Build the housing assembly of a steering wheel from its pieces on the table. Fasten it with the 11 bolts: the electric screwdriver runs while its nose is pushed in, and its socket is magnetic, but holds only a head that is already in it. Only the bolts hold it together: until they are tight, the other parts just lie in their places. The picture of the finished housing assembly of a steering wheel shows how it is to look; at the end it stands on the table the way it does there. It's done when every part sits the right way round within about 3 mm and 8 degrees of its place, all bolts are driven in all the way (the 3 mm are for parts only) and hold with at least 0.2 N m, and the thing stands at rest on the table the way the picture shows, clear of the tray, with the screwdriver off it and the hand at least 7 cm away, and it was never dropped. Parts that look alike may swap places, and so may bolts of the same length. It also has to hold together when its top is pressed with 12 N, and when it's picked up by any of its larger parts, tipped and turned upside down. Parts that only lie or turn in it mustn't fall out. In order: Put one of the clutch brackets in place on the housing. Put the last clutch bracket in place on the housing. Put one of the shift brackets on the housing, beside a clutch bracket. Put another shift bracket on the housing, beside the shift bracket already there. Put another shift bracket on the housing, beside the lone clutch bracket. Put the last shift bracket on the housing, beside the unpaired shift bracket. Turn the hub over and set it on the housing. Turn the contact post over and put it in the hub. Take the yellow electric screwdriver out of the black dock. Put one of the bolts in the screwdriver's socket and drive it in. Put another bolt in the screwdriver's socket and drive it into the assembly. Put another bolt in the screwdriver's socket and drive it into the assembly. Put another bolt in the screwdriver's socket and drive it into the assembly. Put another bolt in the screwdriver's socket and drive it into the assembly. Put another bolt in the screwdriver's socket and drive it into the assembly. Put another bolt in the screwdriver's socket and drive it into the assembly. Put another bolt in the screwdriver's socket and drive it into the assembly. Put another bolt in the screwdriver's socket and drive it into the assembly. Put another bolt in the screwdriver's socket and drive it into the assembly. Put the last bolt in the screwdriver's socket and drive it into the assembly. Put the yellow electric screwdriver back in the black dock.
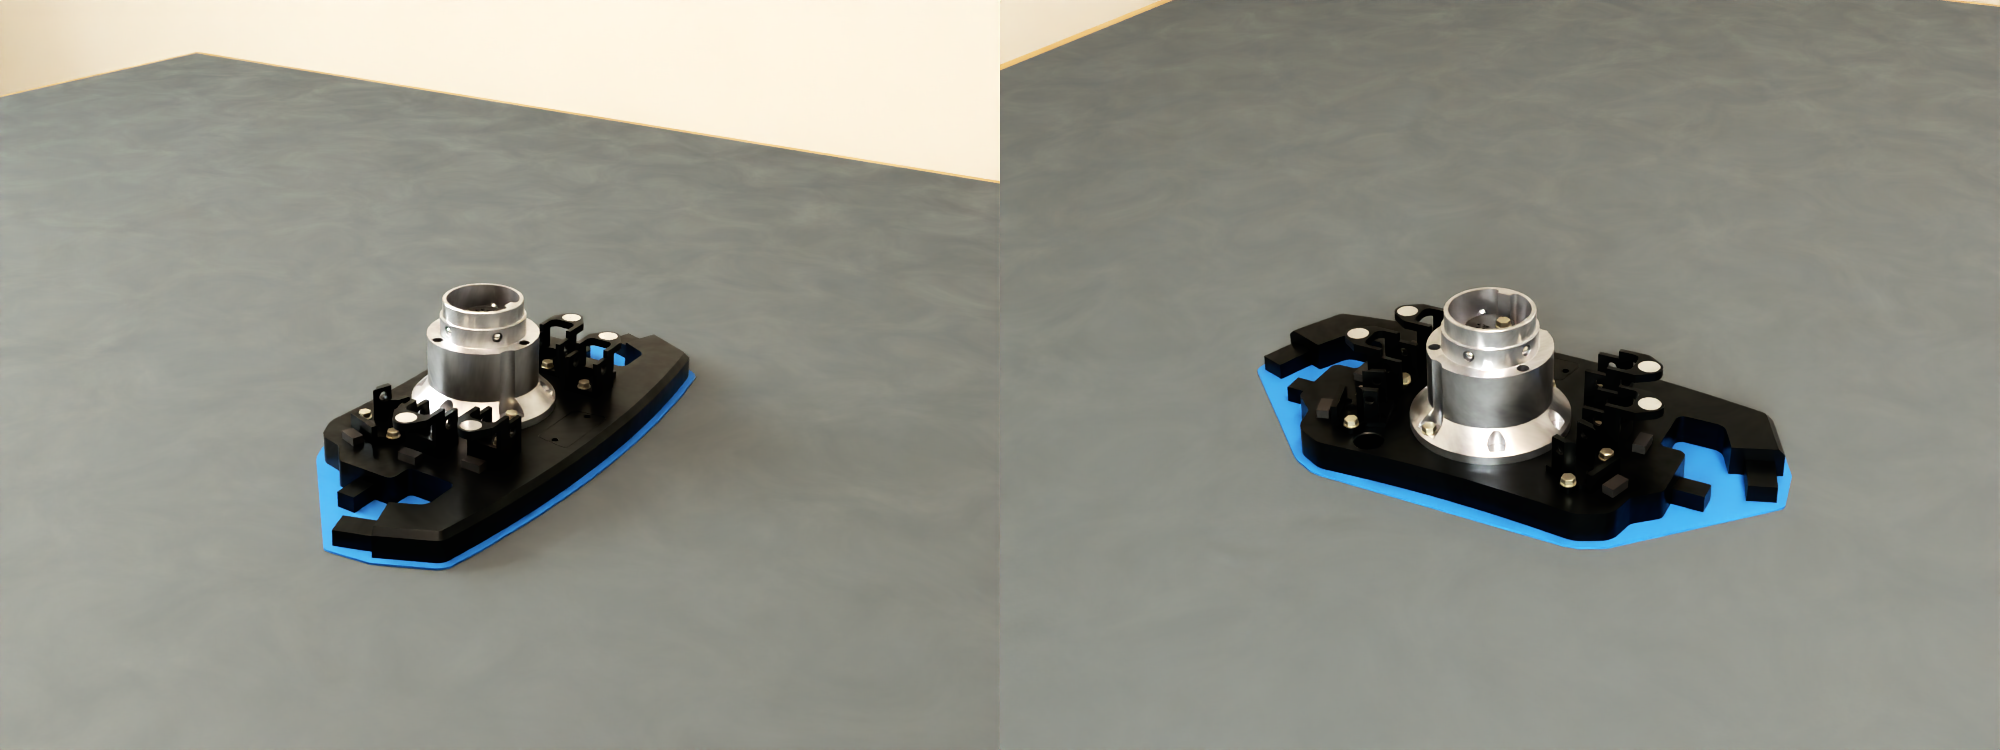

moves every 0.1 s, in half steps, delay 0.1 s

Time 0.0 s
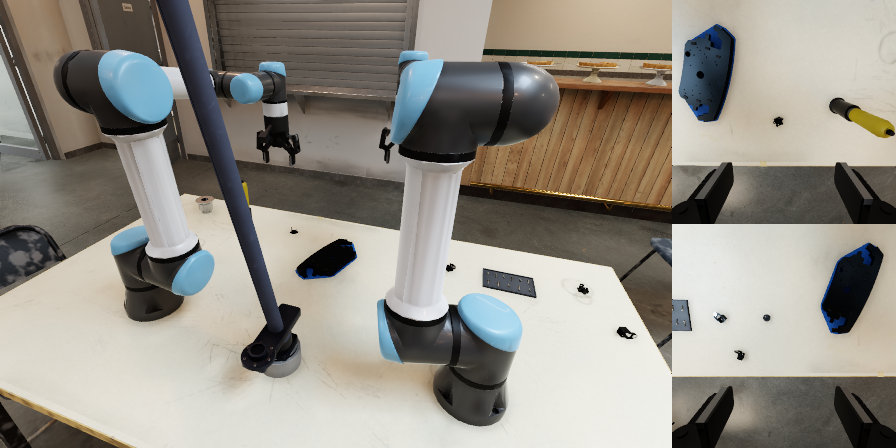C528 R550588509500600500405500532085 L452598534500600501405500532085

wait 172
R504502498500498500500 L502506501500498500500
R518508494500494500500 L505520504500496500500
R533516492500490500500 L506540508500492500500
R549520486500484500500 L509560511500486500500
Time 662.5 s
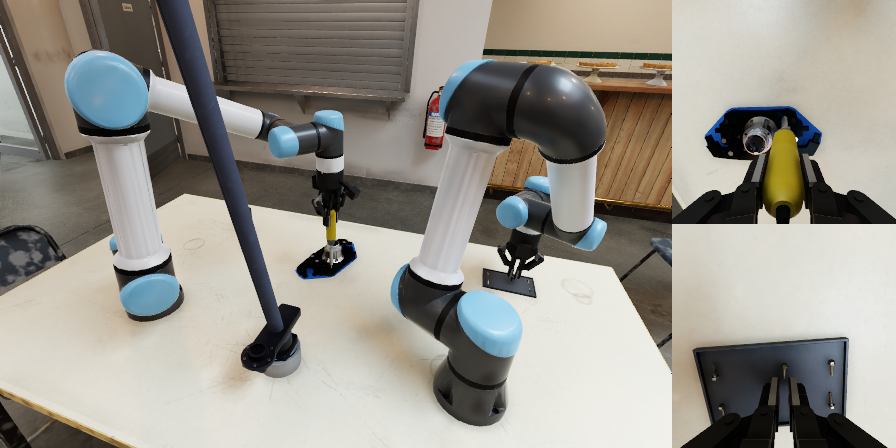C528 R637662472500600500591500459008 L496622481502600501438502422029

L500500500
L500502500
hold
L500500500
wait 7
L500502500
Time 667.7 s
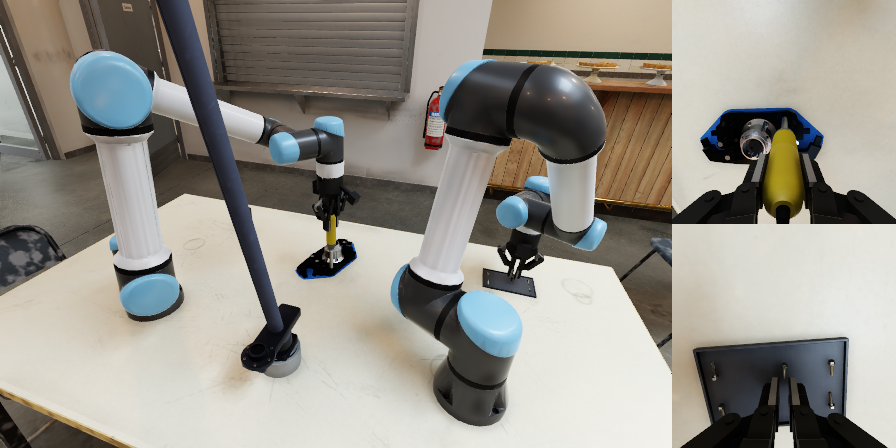C528 R637662472500600500591500459008 L497626481502600501438502422029

hold
hold
R500502500
R500504500
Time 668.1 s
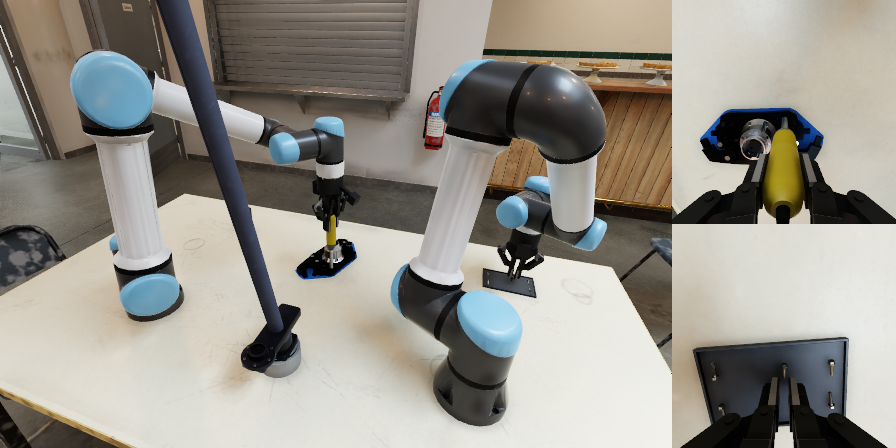C528 R637662472500600500591500459008 L497626481502600501438502422029

R500506500 L500510500
R500506500
R500504500
R500504500
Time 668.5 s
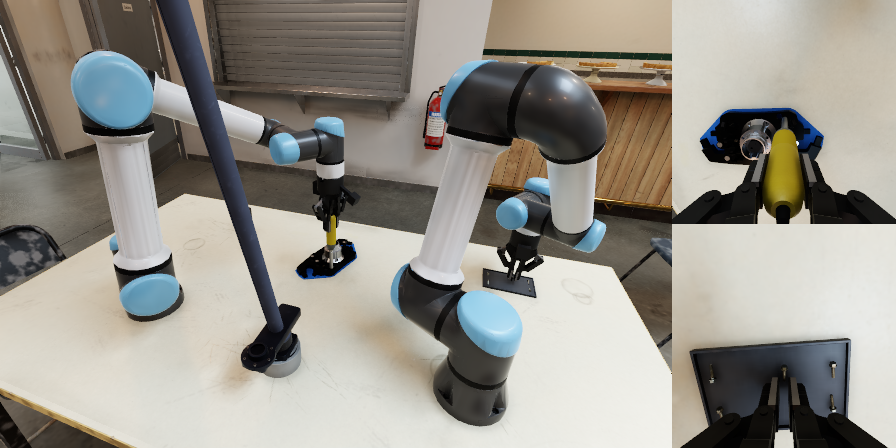C528 R637663472500600500591500459008 L497626481502600501438502422029

R500506500
R500506500
R500504500
R500504500
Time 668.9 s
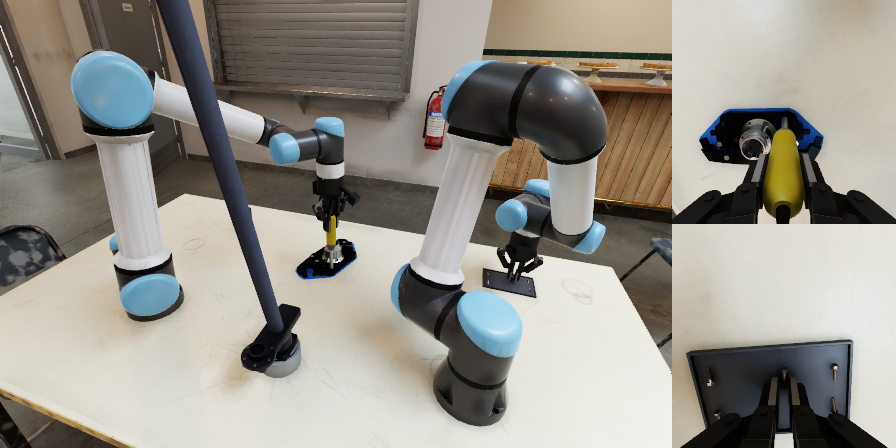C528 R637664472500600500591500459008 L497626481502600501438502422029

R500506500
R500506500
R500506500
R500504500 L498510499
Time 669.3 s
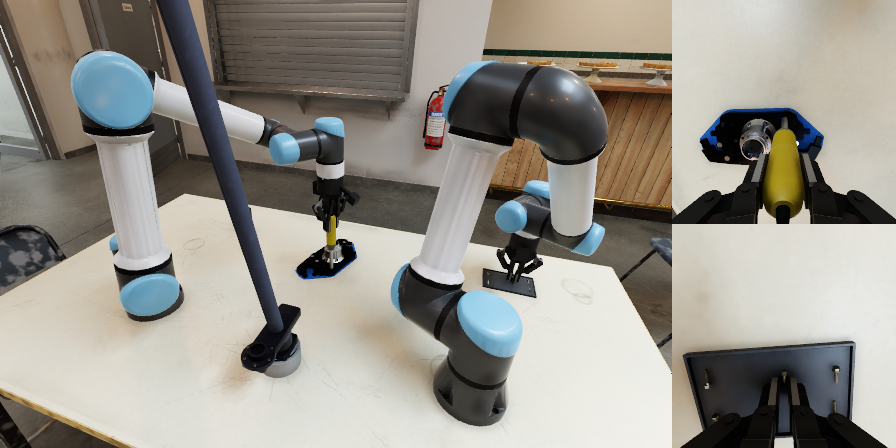C528 R637665472500600500591500459008 L497626481502600501438502422029

R500506500
hold
L500510500
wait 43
R500504500500502500500
R499500502500504500500
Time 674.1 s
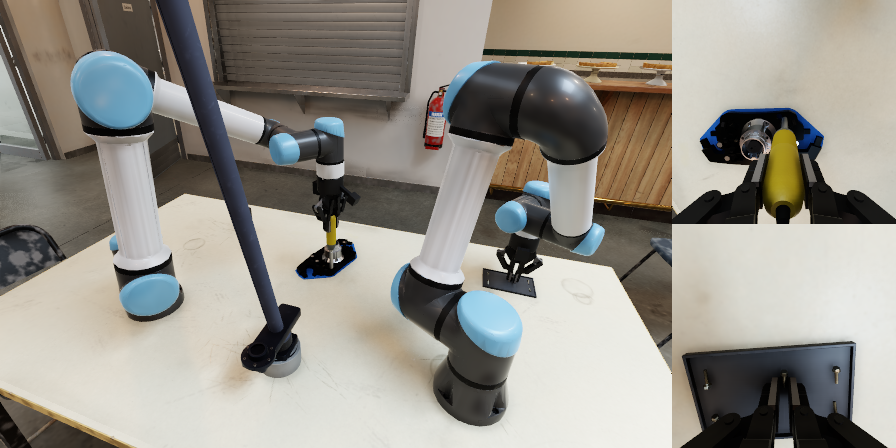C528 R637665472500600500591500459008 L497626481502600501438502422029

R499500502500504500500
hold
hold
hold
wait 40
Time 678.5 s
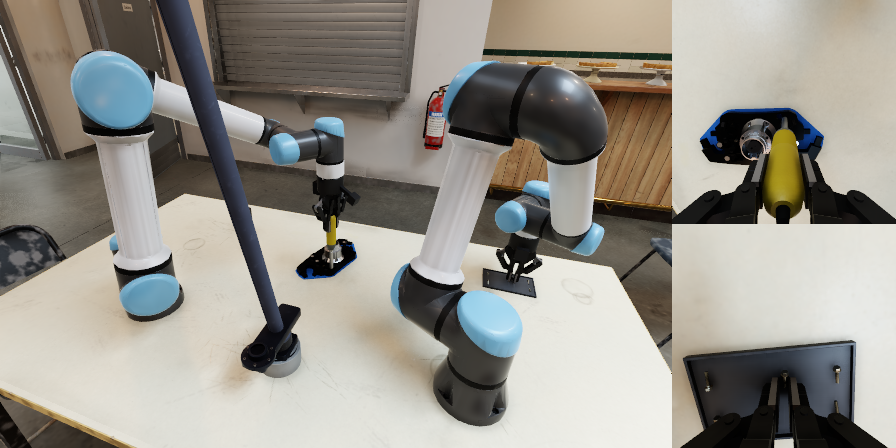C528 R636665472500600500590500457008 L497626481502600501438502422029

hold
hold
hold
R500500500500500500497
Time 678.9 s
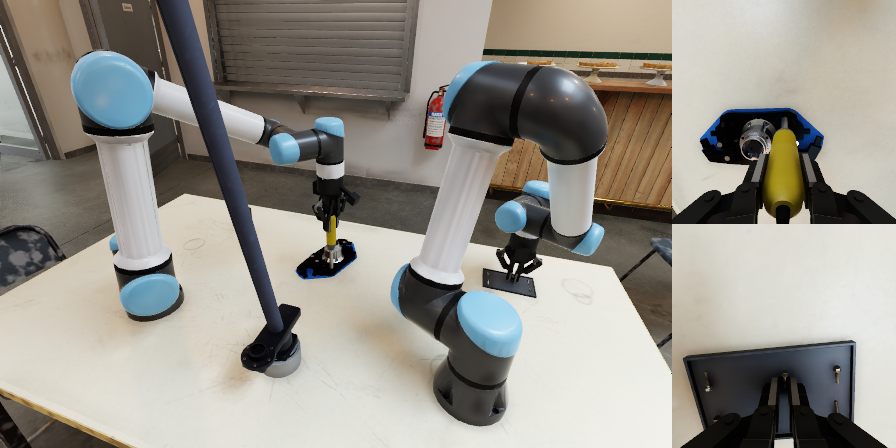C528 R636665472500600500590500457008 L497626481502600501438502422029

hold
hold
hold
R500498500
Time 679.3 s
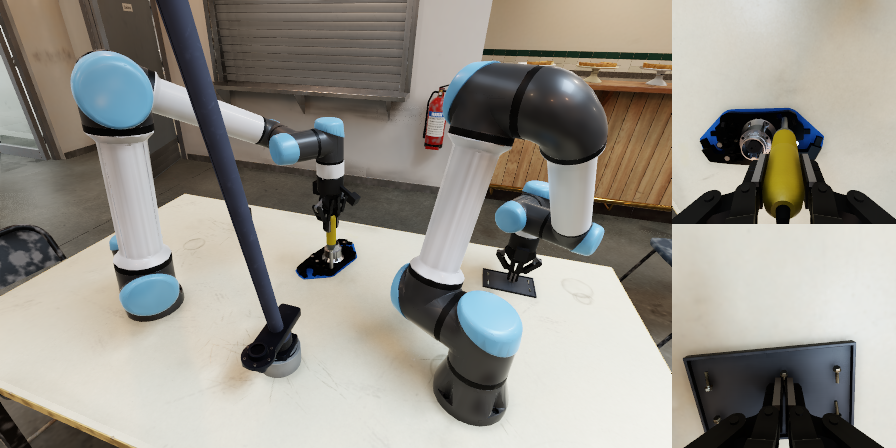C528 R636665472500600500590500457002 L497626481502600501438502422029

R500486500
R500472500
R490462502499492504500
R480458504498482511500
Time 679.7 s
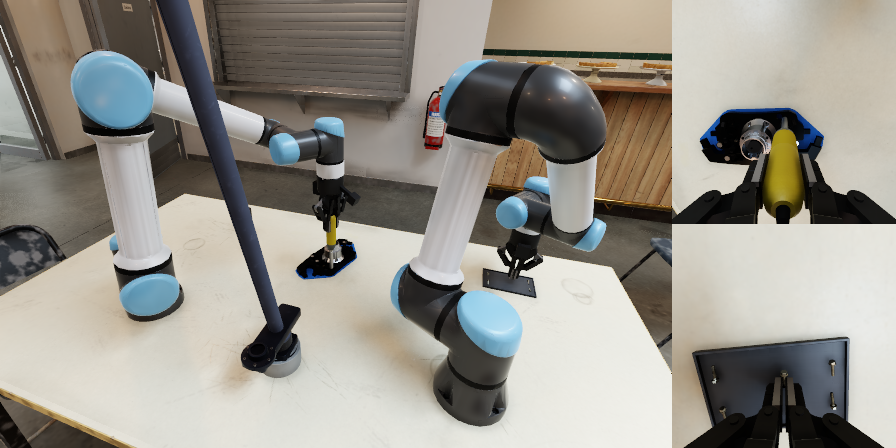C528 R636660472499600500592501460002 L497626481502600501438502422029

R465464510496470520500
R450472512495460524500
R440480514496454529500
R437486515499454531500
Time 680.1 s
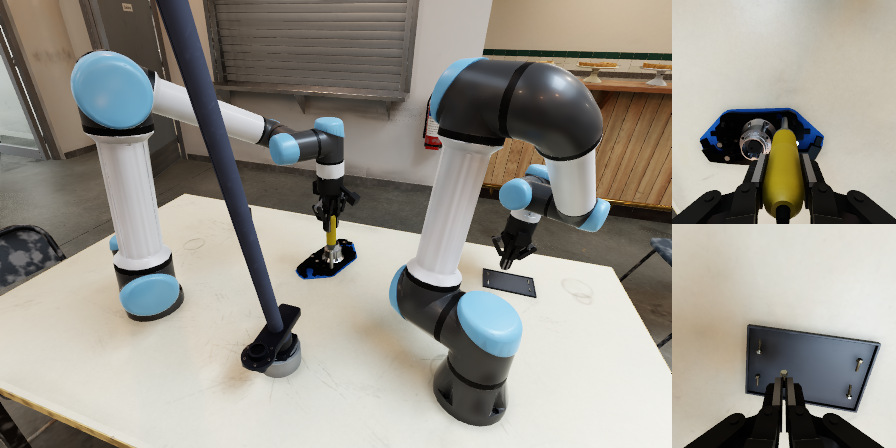C528 R627654474486599495597513482002 L497626481502600501438502422029

R437490515501456533500
R437492512504456532500
R436496513507456535500
R436498516508458533500
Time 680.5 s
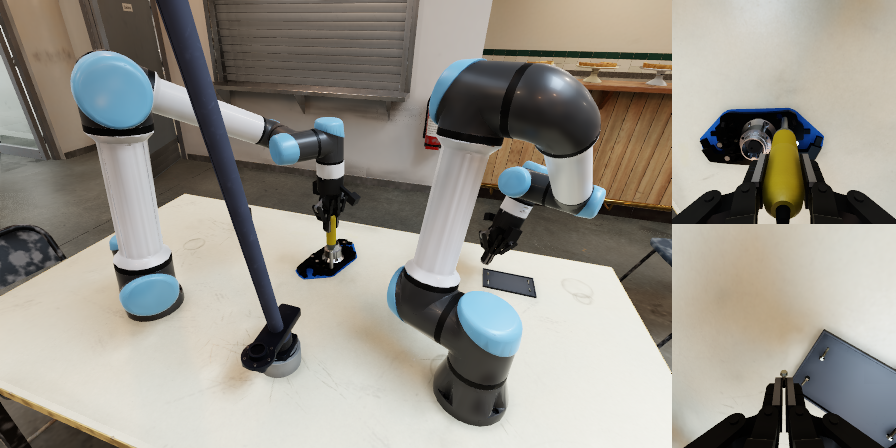C528 R613652477466593489592535515002 L497626481502600501438502422029

R434498515510460535500
R436498516511460536500
R436500516515460537500
R437504515517464538500
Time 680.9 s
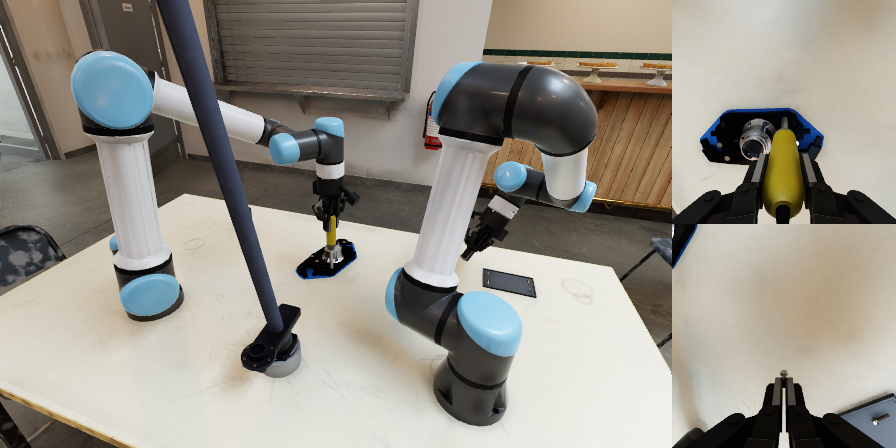C528 R597651481446582482568555549002 L497626481502600501438502422029

R437504515519466540500 L500498500
R436502516520466538500 L500482500
R435502518523468538500 L506460502
R436502516524470539500 L515440505
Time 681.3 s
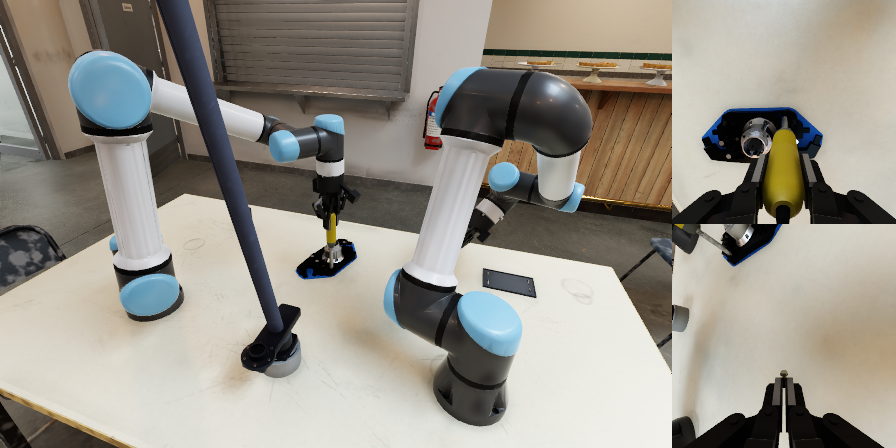C528 R584652484431568477536561571002 L497622481502600501438502422029

R437502515526472541500 L538428509
R437504515526472541500 L560428513
R437504515529476540500 L578436517
R434502515530478542500 L587442522
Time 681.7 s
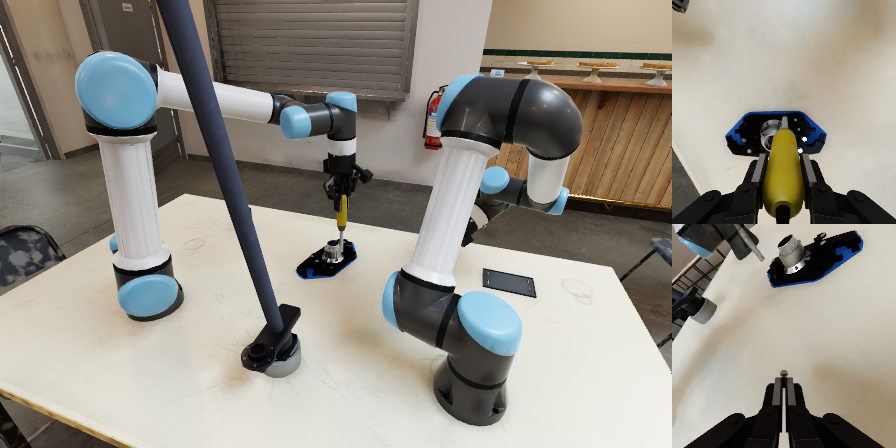C528 R570652487418551473503550586002 L509607484502600501438502422029

R436500516530480542500 L593454524
R439500516530482542500 L594466526
R439500516533484542500 L597478528
R439500516533488542500 L596492530
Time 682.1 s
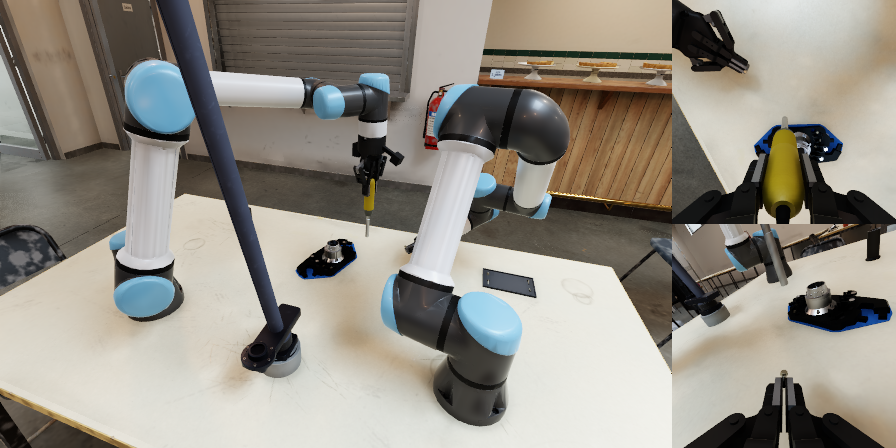C528 R556652491410532470477526594002 L529599489501600501438502422029

R447500515528490538500 L580512524
R460498513522494530500 L554528514
R472498508514496520500 L529530506
R483500504508498512500 L509524502
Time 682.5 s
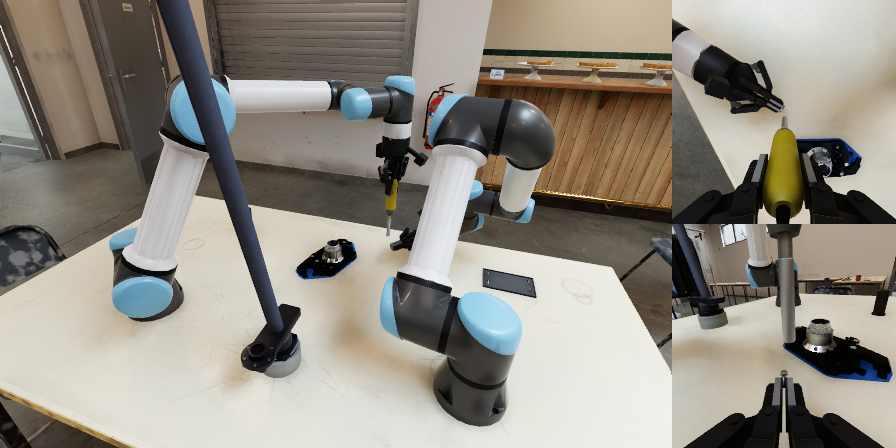C528 R546651493407517468469503595002 L542604493501600501438501422029

R490502502505500507500 L500512500
hold
R500500500
hold
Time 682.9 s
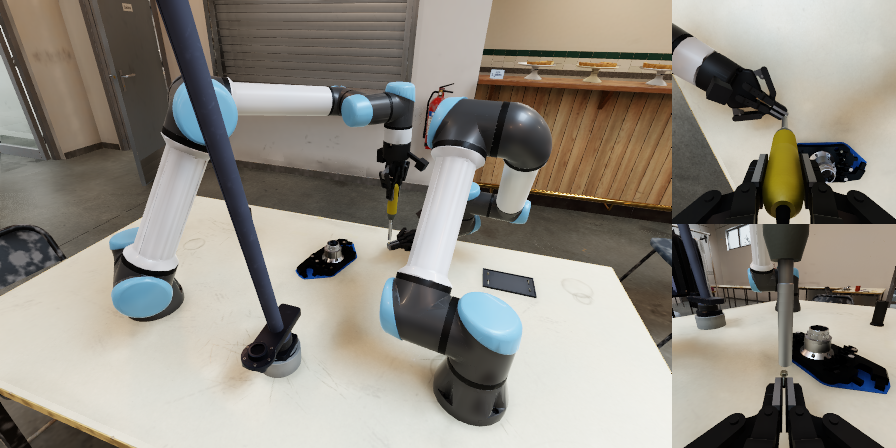C528 R545651493406515469468500595002 L542606493502600501438502422029

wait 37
L500500500
L500506497
L500512497
L497512497
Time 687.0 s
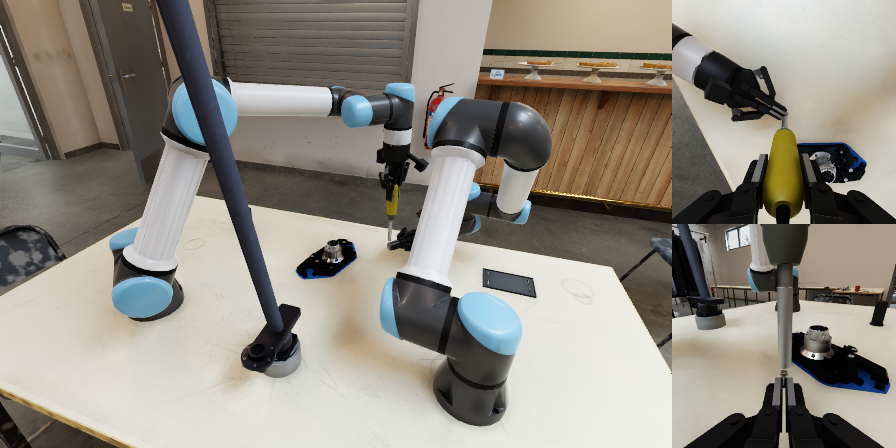C528 R545651493406515469468500595002 L542607493502600501438502422029

L497510497
L502504501
L505502504
L506500502
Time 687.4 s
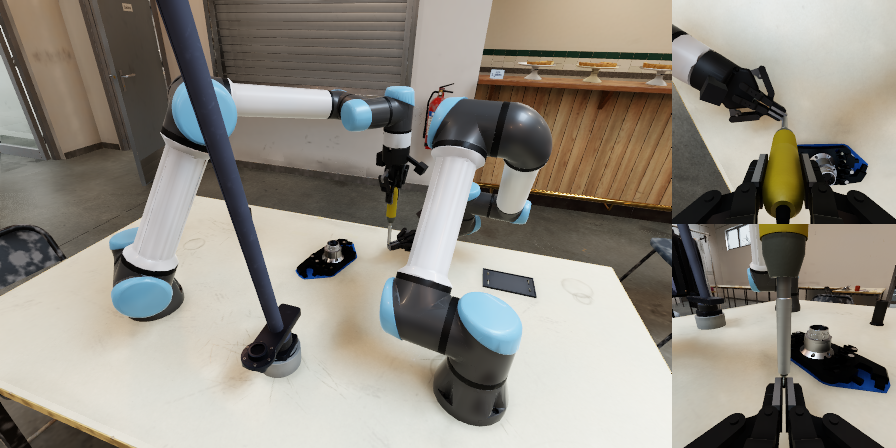C528 R545652493406515469469500595002 L542609493502600501438502422029

L506500500
L501500496
L498500496
L494500498
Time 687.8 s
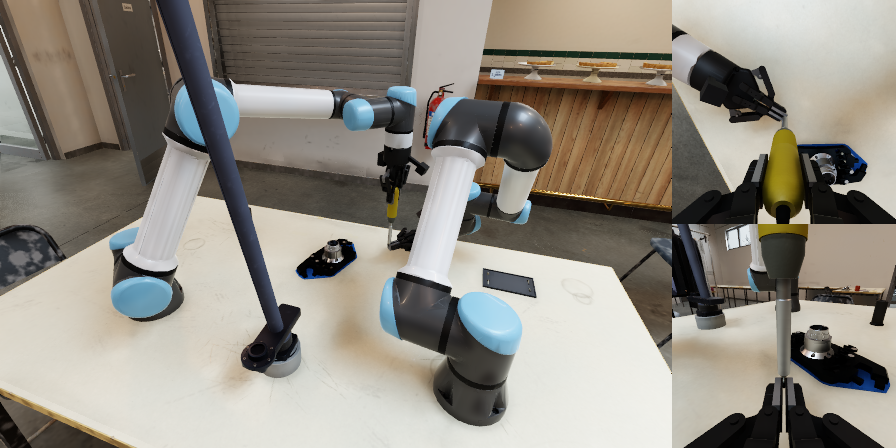C528 R545651493406515469468500595002 L542609492502600501438502422029

L494502500
L499500502
L502502501
hold
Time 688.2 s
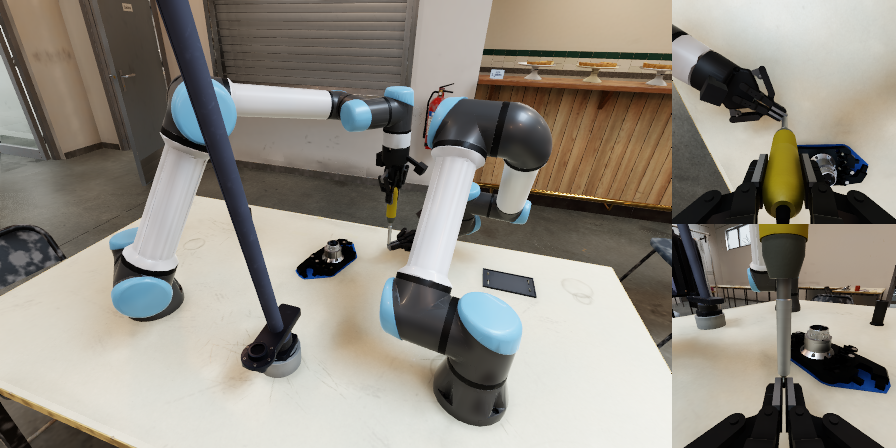C528 R545652493406515469468500595002 L542609492502600501438502422029

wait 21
L502500501500494500500
L502500501500476500500
L502500501500460500500
L500500500500454500500
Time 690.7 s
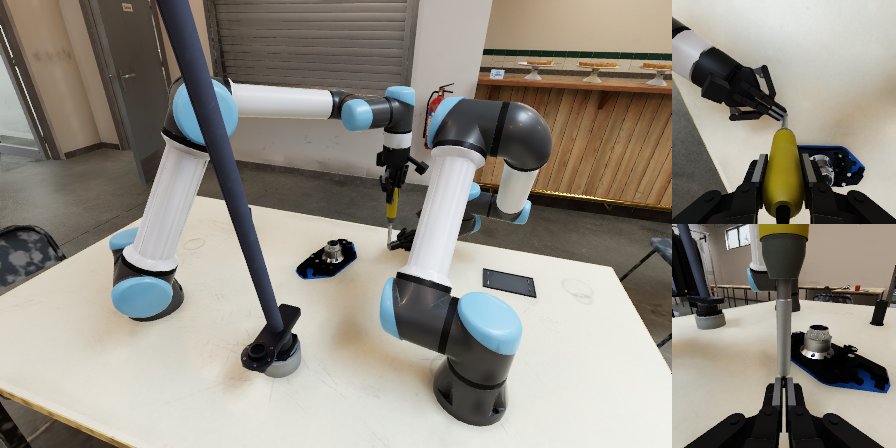C528 R545652493406515469468500595002 L542609493502600501448502415029

L500500500500456500500
L500498500501462498500
hold
L501498498500512500500
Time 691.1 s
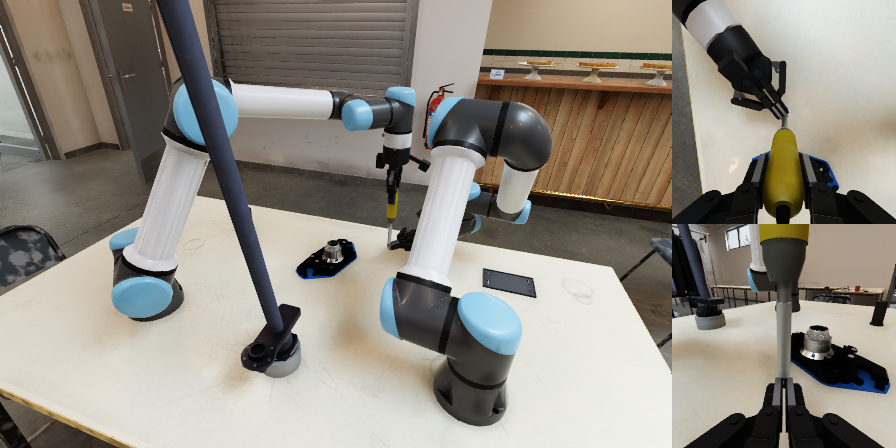C528 R545651493406515469469500595002 L542609493502600501475502403029

L501498498500536500500
L500496500500544500500
L500496500500544500500
L502496501500546500500
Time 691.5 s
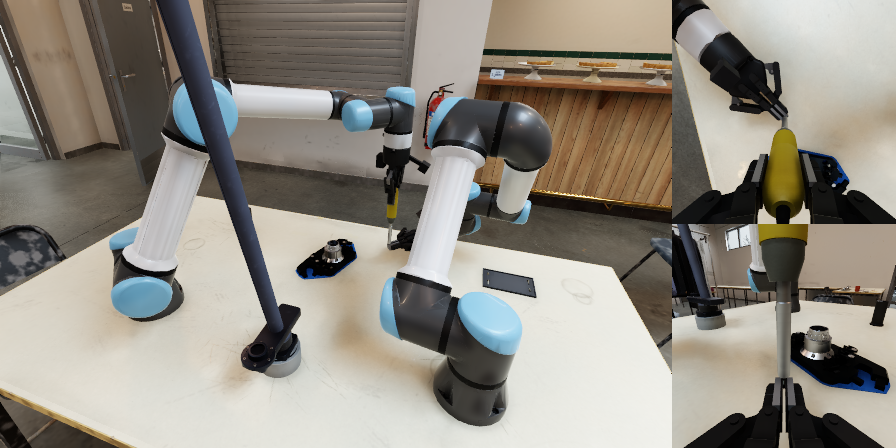C528 R545651493406515469468500595002 L542609492502600501455502411029

L500496500500546500500
L499496502500544500500
L500498500500544500500
L500498500500546500500
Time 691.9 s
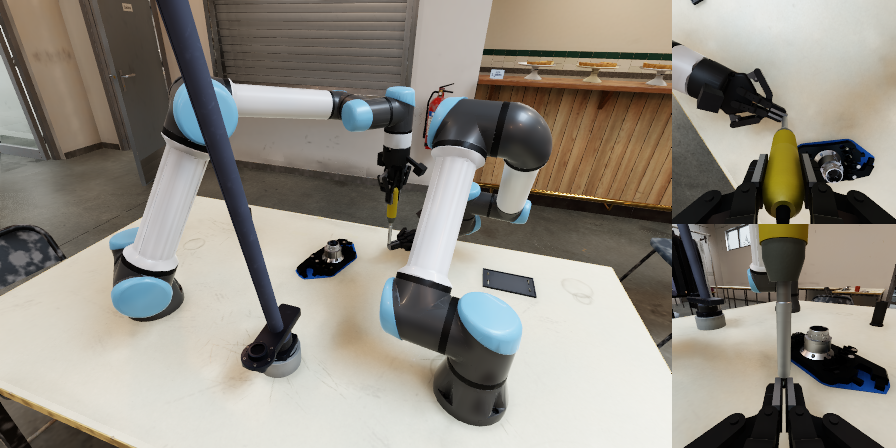C528 R545651493406515469469500595002 L542609493502600501424502435029

L500498500500546500500
L499496502500546500500
L499498502500542500500
L500498500500540500500
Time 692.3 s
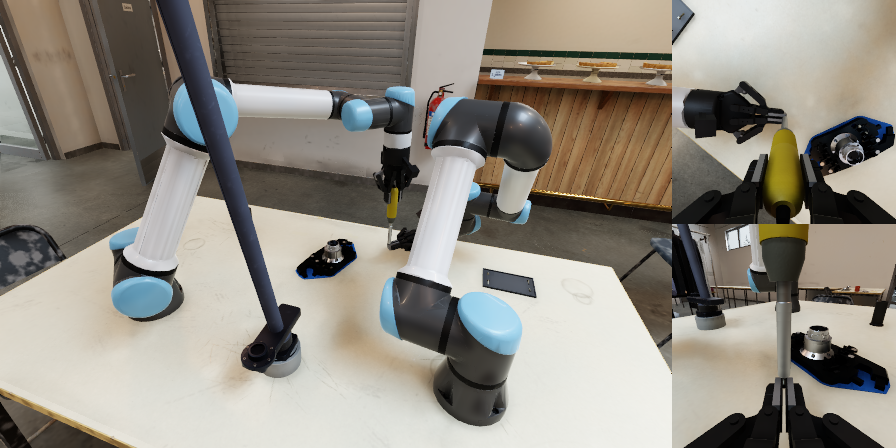C528 R545651493406515469469500595002 L542609493502600500408502460029

L502498501500524500500
L500498500500492500500
L500498500500476500500
L500500500500488500500
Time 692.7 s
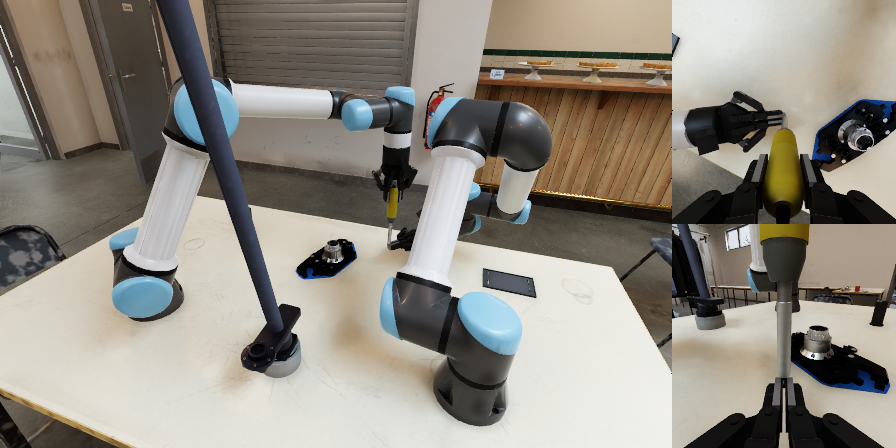C528 R545651493406515469469500595002 L542609493502600500404502472029

L500502500500502500500
hold
hold
hold
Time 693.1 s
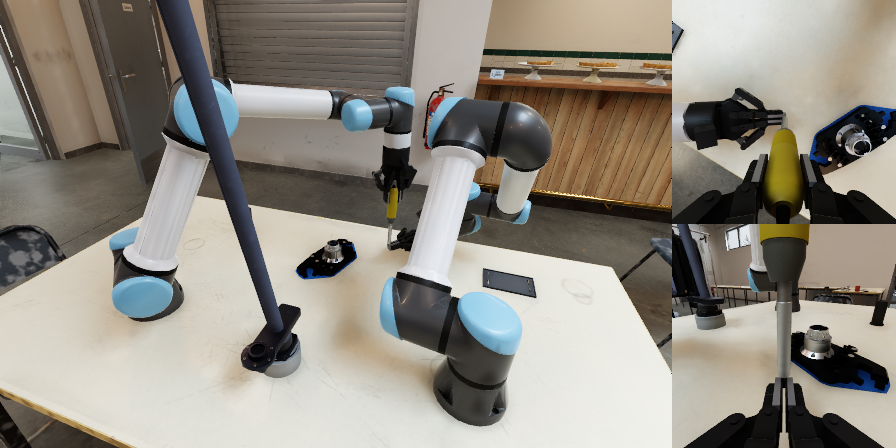C528 R545652493406515469468500595002 L542609493502600500405502470029

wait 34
R500500500500500500508
hold
hold
hold
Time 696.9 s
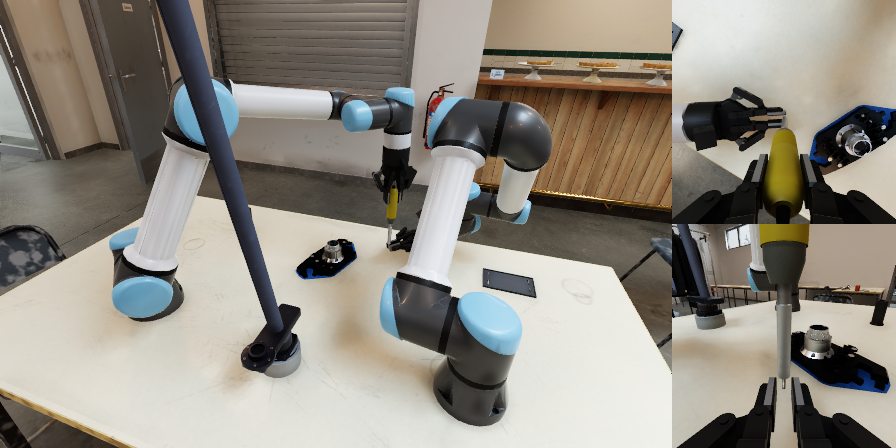C528 R545652493406515469468500595014 L542610493502600500405502470029

R502500501 L500494500
R516498506 L501482498
R531496511503500500500 L496470499500498500500
R542496510511498494500 L478464504500486500500
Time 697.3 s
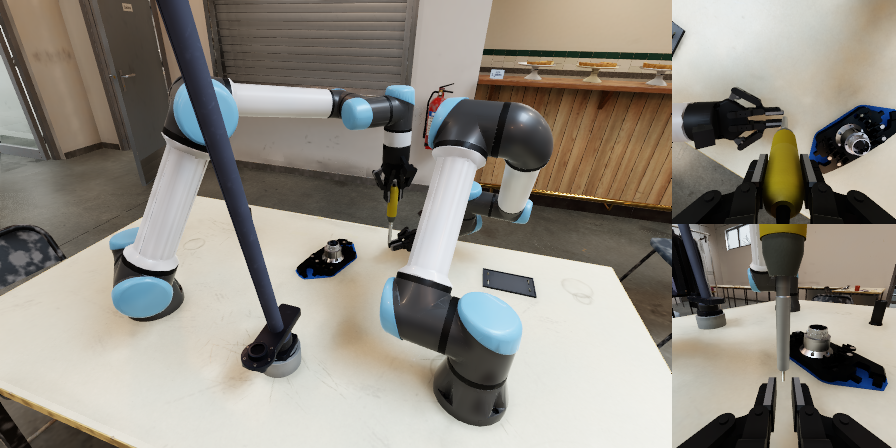C528 R549651495406515469469500595014 L542606492502600500405502470029

R546498505519496487500 L459464514500474500500
R551496502527494481500 L438476520500466500500
R555496497534492476500 L424496521500462500500
R558496497535490475500 L418512524502460501500
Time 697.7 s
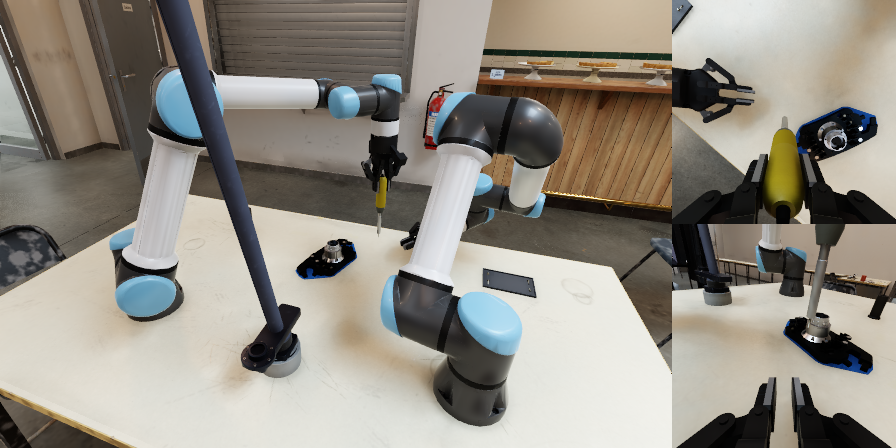C528 R558651495410530470465488593014 L531602496503600500413502451029

R561496497535490475500 L419528523500458503500
R562498493533488473500 L429546518499458502500
R562498490532486475500 L446554514500464500500
R562498490531484474500 L471554509502478501500
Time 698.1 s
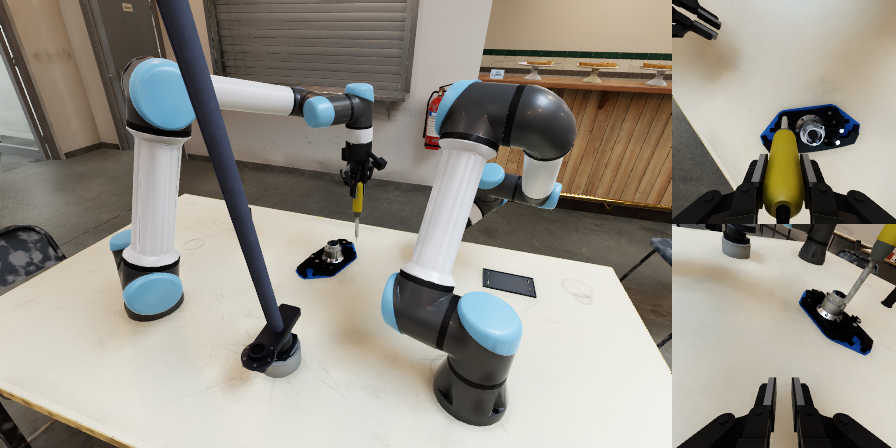C528 R574650494421556474452471583014 L514611501502600500435502424029

R562498490532482472496 L489546504
R560500488529480472500 L499532502
R560500488528480471500 L502518501
R559498487528478471500 L500508500500500500500
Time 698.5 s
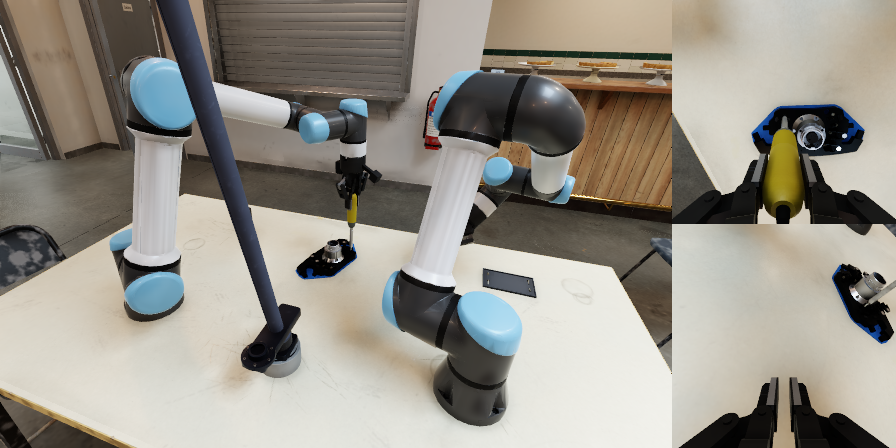C528 R587650491437575479435465568010 L513619501502600501437502422029

R561496487528478471500
R559498487525478471500
R559502487523476470500
R560506486522474469500
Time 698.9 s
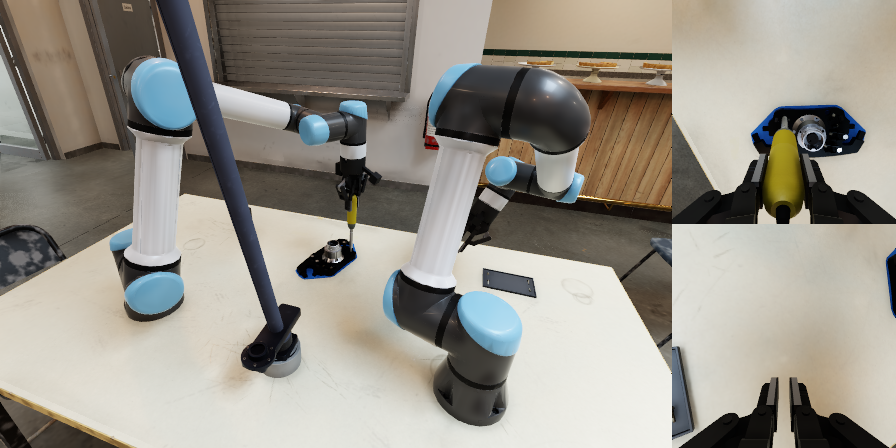C528 R600650489458590487418469548010 L512619501502600501437502422029

R560508486519474469500
R560510486517474468500
R557514486517474468500
R556520487516472466500
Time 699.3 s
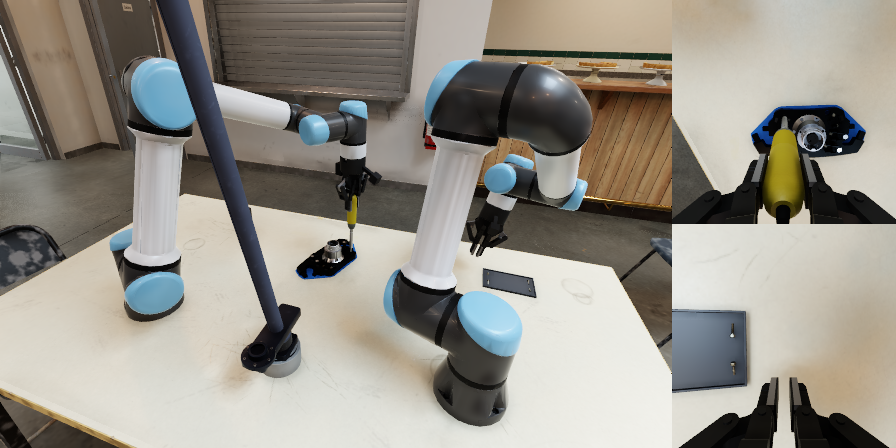C528 R612651486478597493406481530010 L512619501502600501437502422029

R550526488513474469500
R535532490510480477500
R519536493506488484500
R507532498502494491500
